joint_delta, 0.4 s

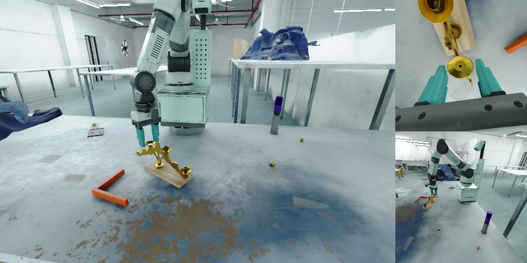R joints -18 46 -27 121 50 25 79, 404 -55 103, 0 0 -100, 80 -61 0, 49. Camera 1032 231 401, -92 -14 -36, -15 99 0

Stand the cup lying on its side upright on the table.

R462462466515466527524500
